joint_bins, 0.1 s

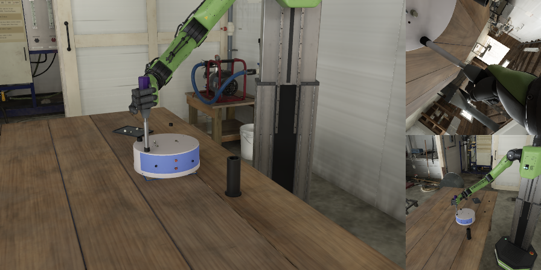R joints 0 41 65 11 -49, 545 -560 247, 67 -73 -14, 71 69 -13, 0, tips 36 65 102, 20 37 69, 5 36 68, -9 32 64. Torso joints 886. Base. Camera 1628 -306 508, -95 -3 -31, -3 100 -1

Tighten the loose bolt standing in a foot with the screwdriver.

128 128 129 128 128 0 128 128 128 128 128 128 128 128 128 128 128 128 128 128 128 128
